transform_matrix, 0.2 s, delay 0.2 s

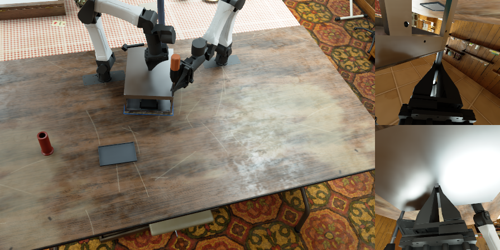R 177 -107 897, 6 20 -98, -97 26 -1, 7. L 345 -45 916, 62 -79 -7, 79 62 0, 9. Camera 1401 -410 2071, -58 25 -78, 29 95 9
right matrix: -0.249 -0.966 0.065 0.177 -0.946 0.257 0.196 -0.107 -0.206 -0.013 -0.978 0.897; gripper: 0.007
left matrix: -0.044 0.787 0.616 0.345 0.052 0.617 -0.785 -0.045 -0.998 -0.003 -0.068 0.916; gripper: 0.009

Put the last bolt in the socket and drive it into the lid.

right matrix: -0.249 -0.966 0.064 0.177 -0.946 0.257 0.197 -0.107 -0.207 -0.012 -0.978 0.897; gripper: 0.000
left matrix: -0.043 0.787 0.616 0.346 0.051 0.617 -0.785 -0.045 -0.998 -0.002 -0.067 0.916; gripper: 0.000
